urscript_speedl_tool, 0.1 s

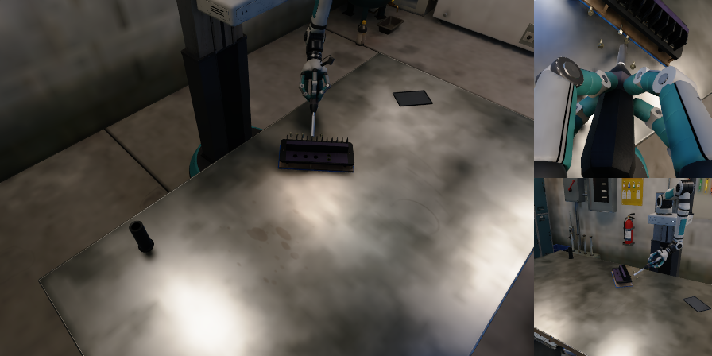R 176 867 1156, -4 57 -82, -94 27 23, 26, tips 0 -22 143, 15 -5 143, 5 17 142, -19 15 144, -25 -11 145. Base. Camera 973, -1 76 65, 100 1 0

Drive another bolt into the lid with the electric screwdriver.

speedl(in_tool([0.000, 0.000, 0.000, 0.00, 0.00, 0.00]), a=5)
rq_move(238)
set_thumb([0.000, 0.000, 0.000])
set_index([0.000, 0.000, 0.000])
set_middle([0.000, 0.000, 0.000])
set_ring([0.000, 0.000, 0.000])
set_little([0.000, 0.000, 0.000])
set_base([0.000, 0.000, 0.00])
